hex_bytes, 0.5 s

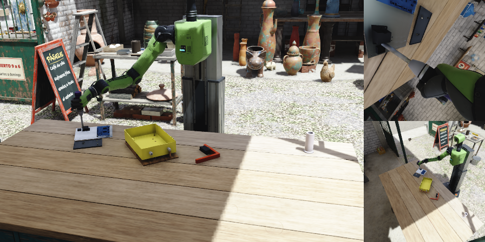R -651 655 1959, -98 14 -14, 17 24 -96, 0, tips 37 65 102, 20 35 72, 5 34 71, -9 30 67. Base. Camera 1590, -1 37 93, 100 3 0

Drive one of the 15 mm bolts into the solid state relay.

83B82E80C81C7EF7C1FFF7FC80C8027EA8007F3800800800800800800800800800
